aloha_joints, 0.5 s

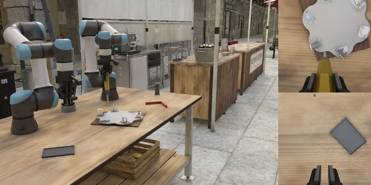R joints -23 -19 122 104 90 -22, 429 -430 232, 0 -1 -100, 0 -100 1, 12. L joints 38 -7 110 102 91 42, 313 53 260, 0 2 -100, 7 -100 -2, 29. Camera 1423 -1412 576, -49 84 -23, 86 50 -2
[0.669, -0.129, 1.914, 1.776, 1.585, 0.740, 0.34, -0.394, -0.324, 2.136, 1.812, 1.575, -0.392, 0.14]

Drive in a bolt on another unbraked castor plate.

[0.752, -0.001, 1.802, 1.791, 1.579, 0.823, 0.18, -0.396, -0.324, 2.136, 1.812, 1.574, -0.393, 0.14]
